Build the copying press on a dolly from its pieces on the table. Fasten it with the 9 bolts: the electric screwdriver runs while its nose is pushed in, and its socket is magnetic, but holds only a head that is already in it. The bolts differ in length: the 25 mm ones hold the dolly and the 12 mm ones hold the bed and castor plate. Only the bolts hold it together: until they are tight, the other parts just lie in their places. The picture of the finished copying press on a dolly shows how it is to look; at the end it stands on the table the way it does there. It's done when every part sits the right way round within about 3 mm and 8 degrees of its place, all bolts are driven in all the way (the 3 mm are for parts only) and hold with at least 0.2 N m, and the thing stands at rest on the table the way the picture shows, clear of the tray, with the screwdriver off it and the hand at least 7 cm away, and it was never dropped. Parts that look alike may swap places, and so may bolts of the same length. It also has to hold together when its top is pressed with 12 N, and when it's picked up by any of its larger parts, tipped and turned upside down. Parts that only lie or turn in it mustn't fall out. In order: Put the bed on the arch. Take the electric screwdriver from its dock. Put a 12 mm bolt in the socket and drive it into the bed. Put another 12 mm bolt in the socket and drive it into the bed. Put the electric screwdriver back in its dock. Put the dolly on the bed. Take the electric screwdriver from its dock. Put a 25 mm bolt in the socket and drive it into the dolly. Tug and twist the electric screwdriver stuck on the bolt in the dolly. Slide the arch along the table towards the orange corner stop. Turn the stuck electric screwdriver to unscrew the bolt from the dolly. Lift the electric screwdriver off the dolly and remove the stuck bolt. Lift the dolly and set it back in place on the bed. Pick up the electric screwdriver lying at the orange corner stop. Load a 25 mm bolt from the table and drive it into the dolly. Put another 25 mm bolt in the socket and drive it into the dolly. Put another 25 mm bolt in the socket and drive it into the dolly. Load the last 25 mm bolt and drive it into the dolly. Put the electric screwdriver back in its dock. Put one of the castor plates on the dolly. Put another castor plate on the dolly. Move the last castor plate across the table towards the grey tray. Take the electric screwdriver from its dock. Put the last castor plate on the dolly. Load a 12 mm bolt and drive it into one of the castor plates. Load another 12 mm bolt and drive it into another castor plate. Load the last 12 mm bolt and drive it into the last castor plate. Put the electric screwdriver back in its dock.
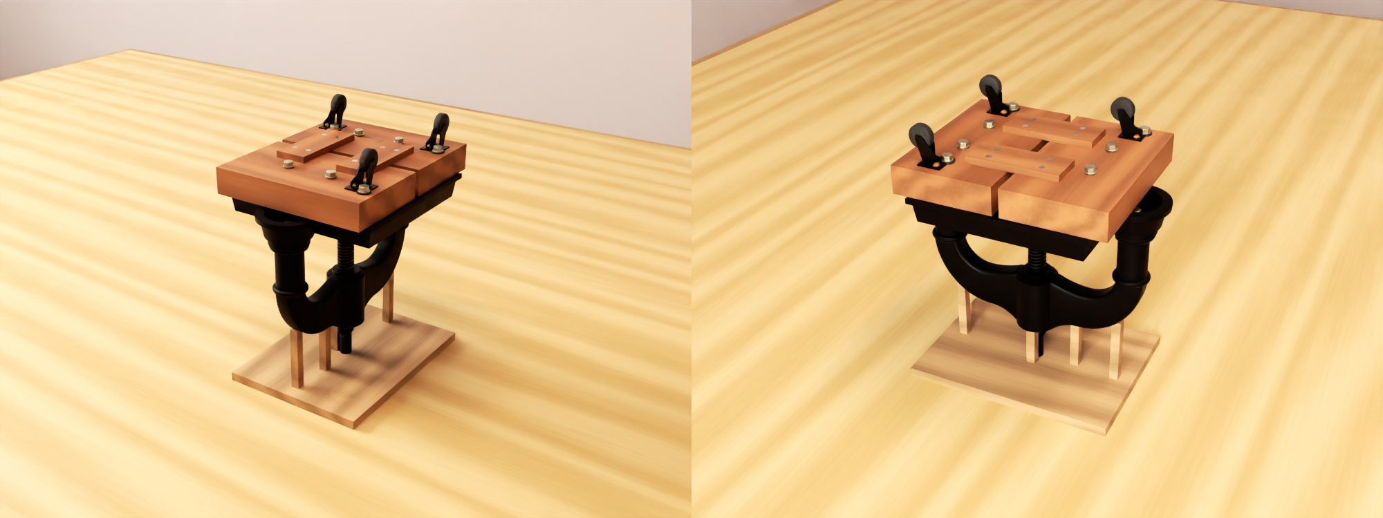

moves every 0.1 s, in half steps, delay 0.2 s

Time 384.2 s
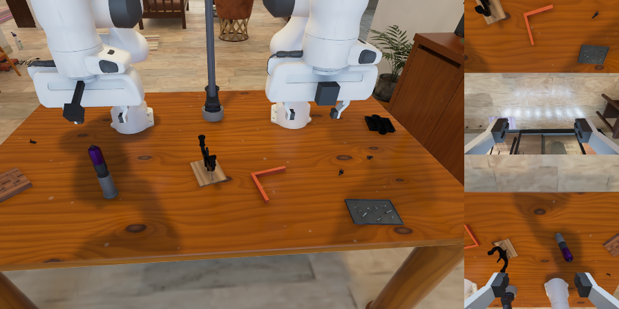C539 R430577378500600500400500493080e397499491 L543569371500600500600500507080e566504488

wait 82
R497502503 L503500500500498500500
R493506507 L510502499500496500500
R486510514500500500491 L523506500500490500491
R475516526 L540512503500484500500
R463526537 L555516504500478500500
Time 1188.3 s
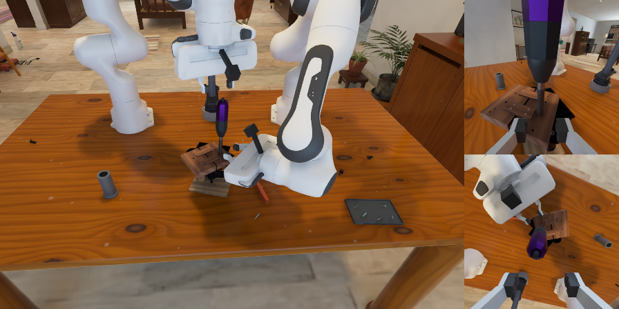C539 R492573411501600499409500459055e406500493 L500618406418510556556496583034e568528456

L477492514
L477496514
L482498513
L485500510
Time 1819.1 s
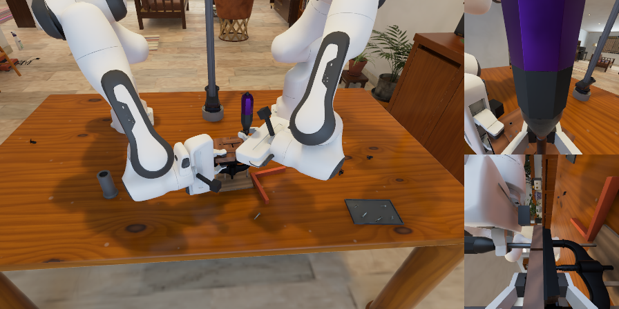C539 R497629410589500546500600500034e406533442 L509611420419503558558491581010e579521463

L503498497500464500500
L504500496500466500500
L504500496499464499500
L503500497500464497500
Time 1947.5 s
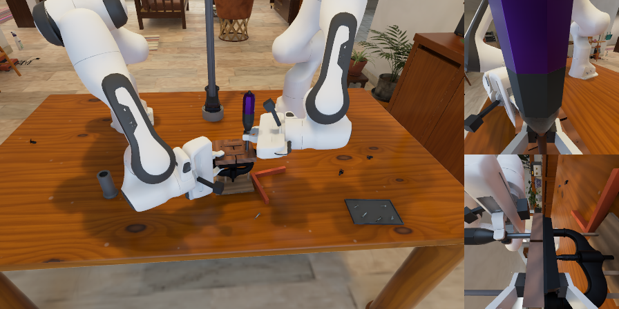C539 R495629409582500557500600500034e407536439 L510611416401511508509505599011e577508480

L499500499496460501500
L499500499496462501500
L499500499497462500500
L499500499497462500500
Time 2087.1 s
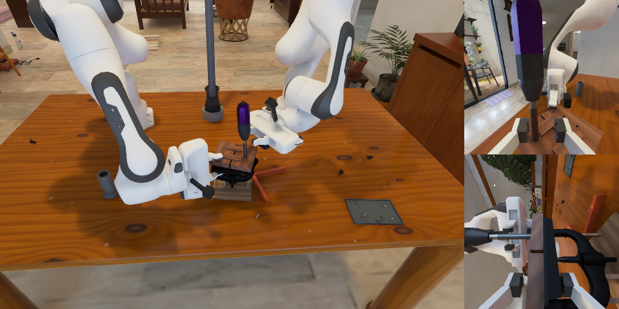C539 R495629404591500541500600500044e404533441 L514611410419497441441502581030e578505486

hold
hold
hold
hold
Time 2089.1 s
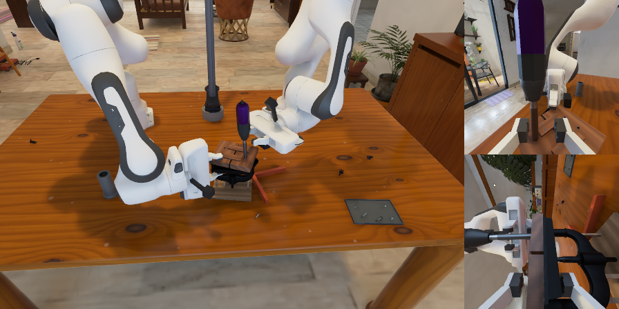C539 R495629404591500541500600500044e404533441 L514611410419497441441502581030e578505486

hold
hold
hold
hold
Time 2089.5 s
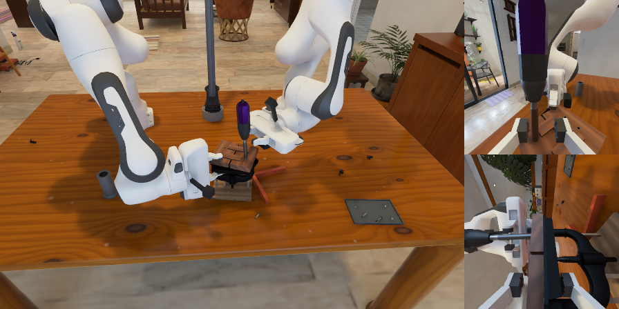C539 R495629404591500541500600500044e404533441 L514611410419497441441502581030e578505486

hold
hold
hold
hold
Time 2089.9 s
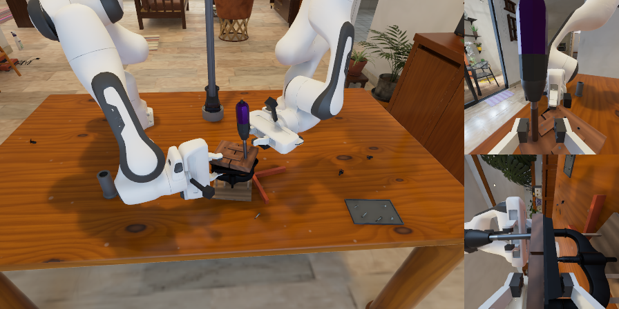C539 R495629404591500541500600500044e404533441 L514611410419497441441502581030e578505486

hold
hold
hold
hold
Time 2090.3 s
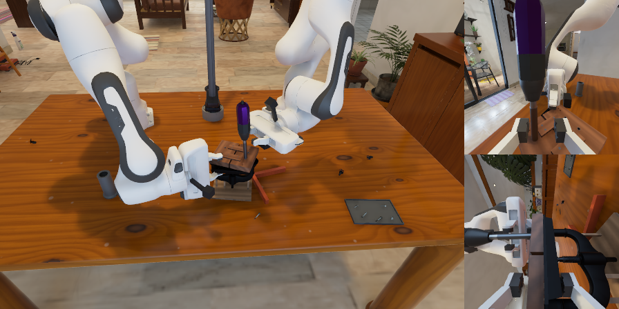C539 R495629404591500541500600500044e404533441 L514611410419497441441502581030e578505486

hold
hold
hold
hold
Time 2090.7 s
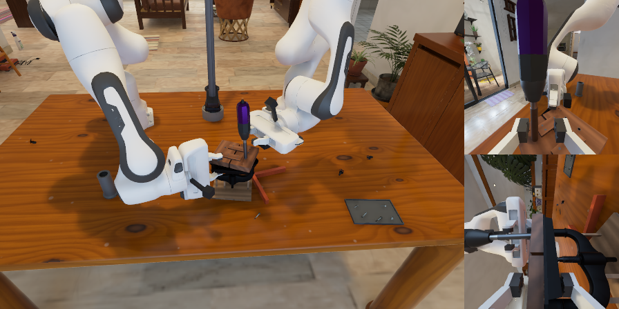C539 R495629404591500541500600500044e404533441 L514611410419497441441502581030e578505486

hold
hold
hold
hold
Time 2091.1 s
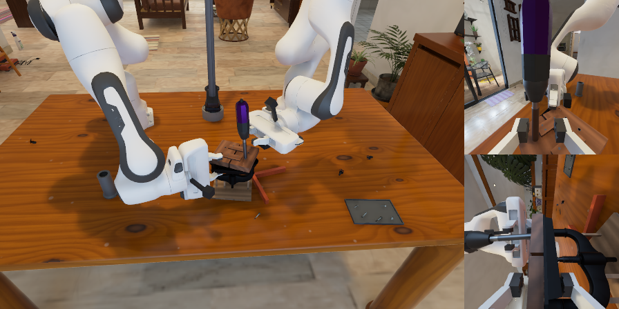C539 R495629404591500541500600500044e404533441 L514611410419497441441502581030e578505486

hold
hold
hold
hold
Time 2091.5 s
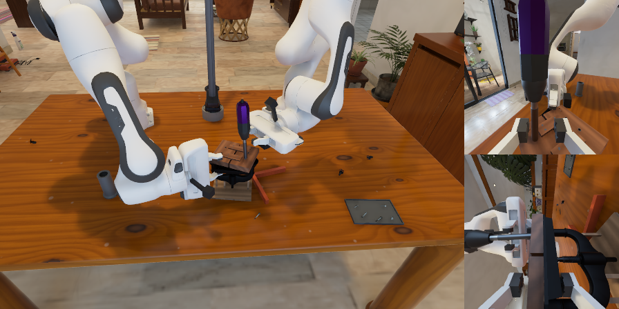C539 R495629404591500541500600500044e404533441 L514611410419497441441502581030e578505486

hold
hold
hold
hold
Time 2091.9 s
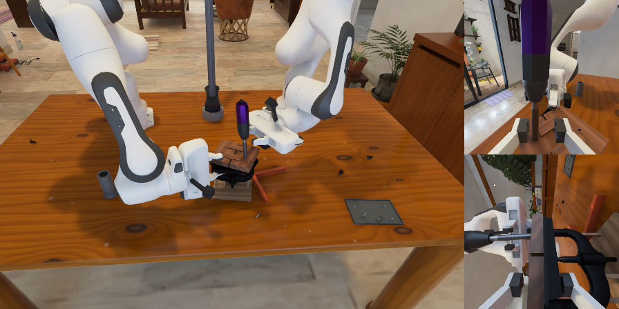C539 R495629404591500541500600500044e404533441 L514611410419497441441502581030e578505486

hold
hold
hold
hold
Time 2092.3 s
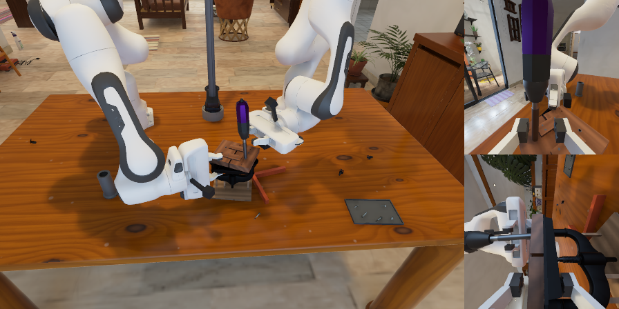C539 R495629404591500541500600500044e404533441 L514611410419497441441502581030e578505486

hold
hold
hold
hold
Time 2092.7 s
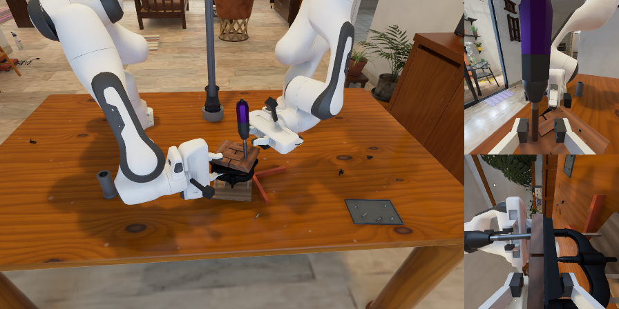C539 R495629404591500541500600500044e404533441 L514611410419497441441502581030e578505486

hold
hold
hold
hold
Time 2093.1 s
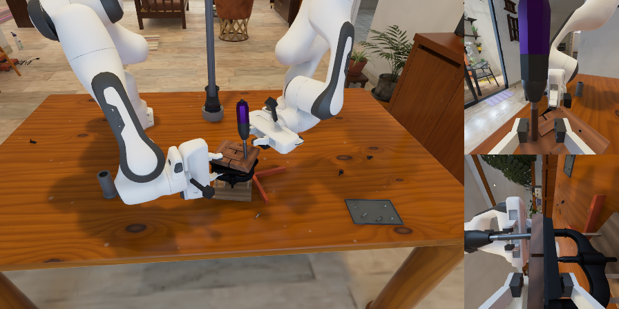C539 R495629404591500541500600500044e404533441 L514611410419497441441502581030e578505486

hold
hold
hold
hold
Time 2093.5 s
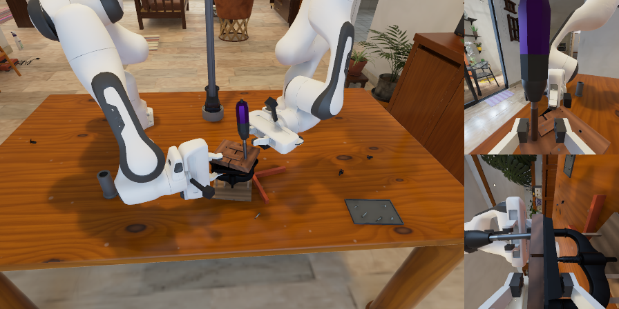C539 R495629404591500541500600500044e404533441 L514611410419497441441502581030e578505486

hold
hold
hold
hold
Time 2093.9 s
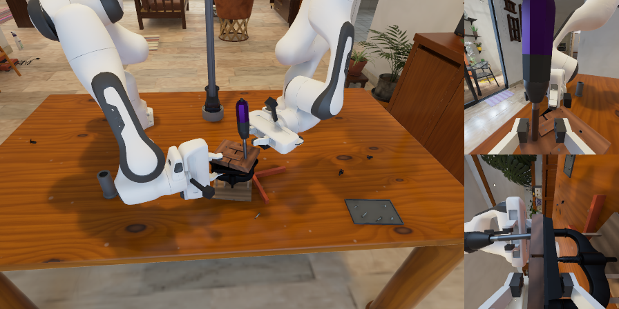C539 R495629404591500541500600500044e404533441 L514611410419497441441502581030e578505486

hold
hold
hold
hold
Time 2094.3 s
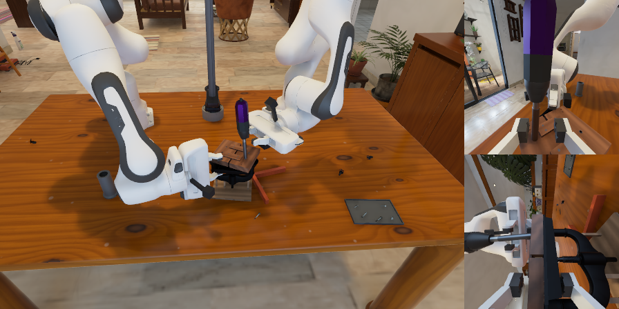C539 R495629404591500541500600500044e404533441 L514611410419497441441502581030e578505486

hold
hold
hold
hold
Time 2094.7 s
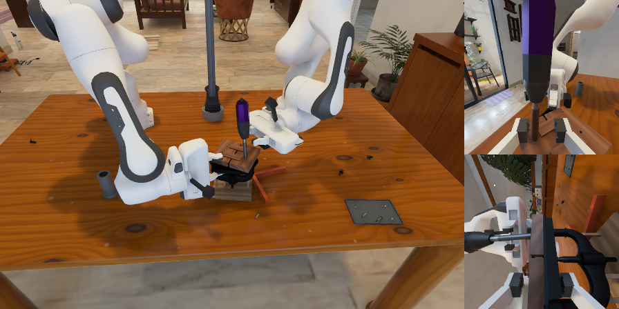C539 R495629404591500541500600500044e404533441 L514611410419497441441502581030e578505486

hold
hold
hold
hold
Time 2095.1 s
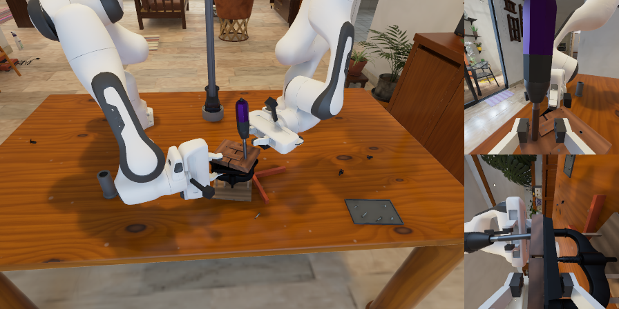C539 R495629404591500541500600500044e404533441 L514611410419497441441502581030e578505486

hold
hold
hold
hold
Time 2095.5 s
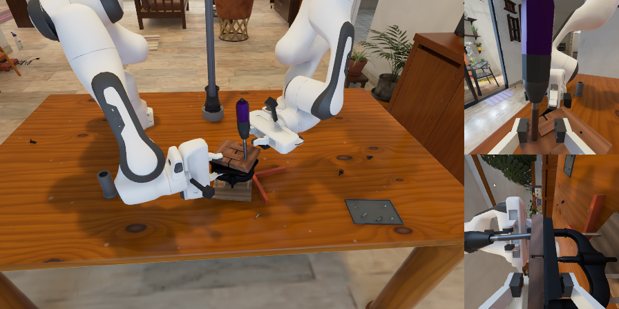C539 R495629404591500541500600500044e404533441 L514611410419497441441502581030e578505486

hold
hold
hold
hold
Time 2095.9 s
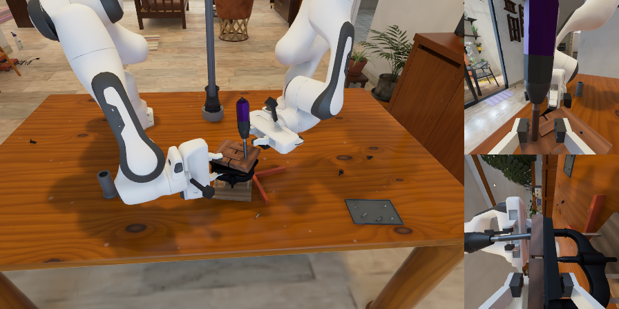C539 R495629404591500541500600500044e404533441 L514611410419497441441502581030e578505486

hold
hold
hold
hold
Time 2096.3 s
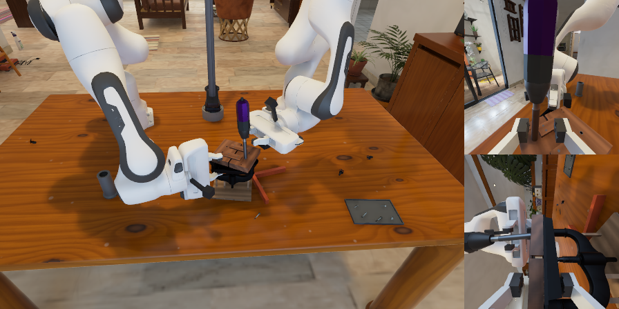C539 R495629404591500541500600500044e404533441 L514611410419497441441502581030e578505486

hold
hold
hold
hold
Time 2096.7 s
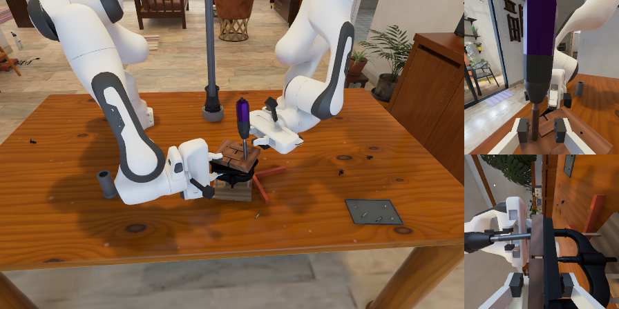C539 R495629404591500541500600500044e404533441 L514611410419497441441502581030e578505486

hold
hold
hold
hold
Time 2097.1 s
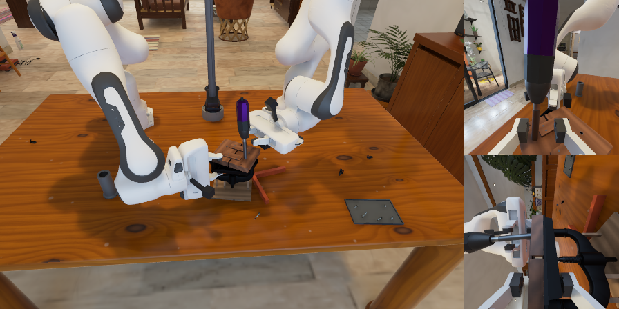C539 R495629404591500541500600500044e404533441 L514611410419497441441502581030e578505486

hold
hold
hold
hold
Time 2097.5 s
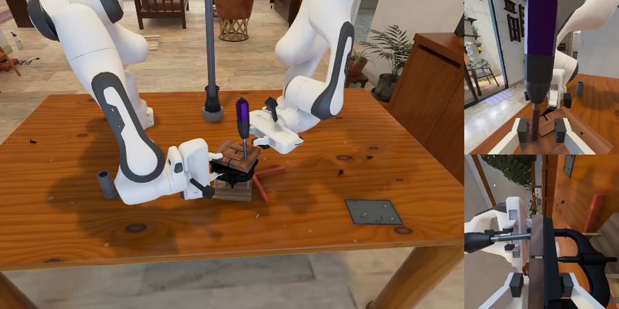C539 R495629404591500541500600500044e404533441 L514611410419497441441502581030e578505486

hold
hold
hold
hold
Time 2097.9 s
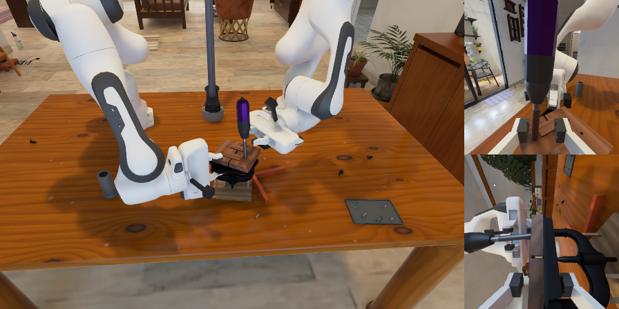C539 R495629404591500541500600500044e404533441 L514611410419497441441502581030e578505486

hold
hold
hold
hold
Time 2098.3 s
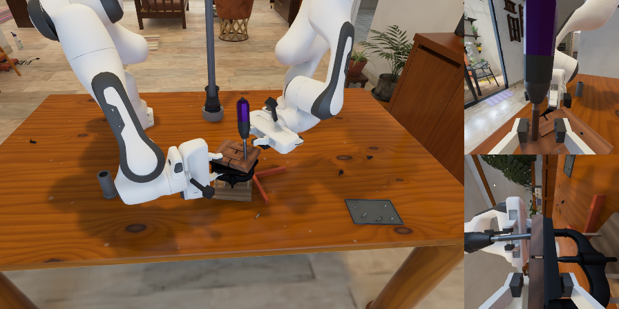C539 R495629404591500541500600500044e404533441 L514611410419497441441502581030e578505486

hold
hold
R500500500500500500505
R499500496 L503502503
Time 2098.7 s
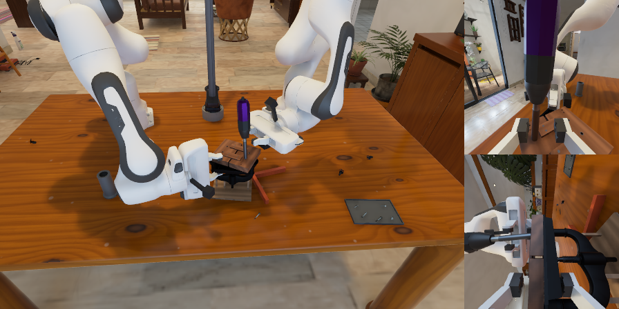C539 R495629404591500541500600500044e404533441 L514611410419497441441502581030e578505486

R496500493 L507502507
R494500492500500500497 L514500511
R496500493 L521498515
R497500494 L524500515500504500500
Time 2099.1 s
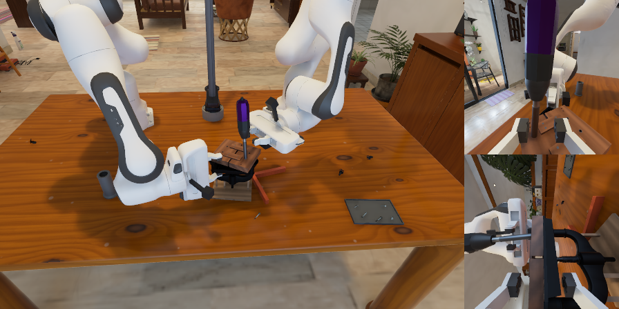C539 R494629403591500541500600500049e404534440 L515611411419497441441502581030e577504487

R500500497500500500460 L524502513500508500500
R500500500500500500460 L521502501500516500500
R501500501500500500467 L515500490500526500500
L511500480500532500500
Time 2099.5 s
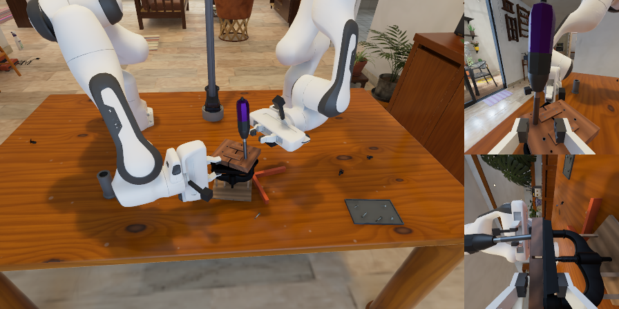C539 R494630402591500541500600500026e404534440 L520611414417497444444502583030e577503489

L508500474500536500500
R501490499 L507498470500538500500
L507498470500538500500
L508500472500538500500
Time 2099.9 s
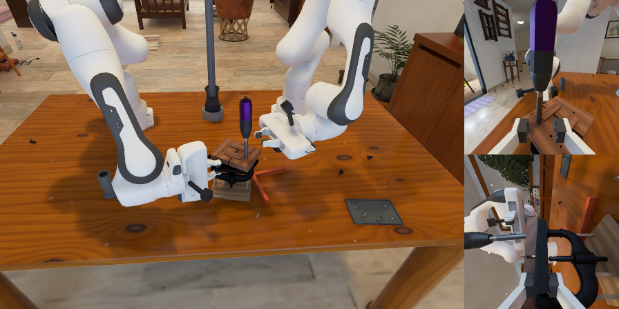C539 R493630402591503541498600499015e404534440 L522611409405497470470502595030e587509481

L508500472500536500524
L507502473500536500500
L504504476499536499500
L503510477499536499500
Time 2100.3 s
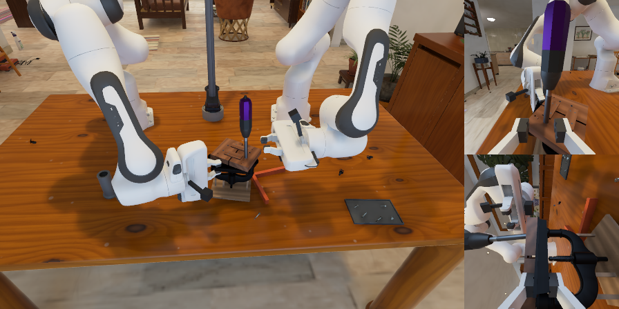C539 R493630402591503541497600498015e404533441 L524611403400497498498501600044e594516472

L498512479500538500500
L497518480501538499500
L496520479500536497500
L494520480500536497500
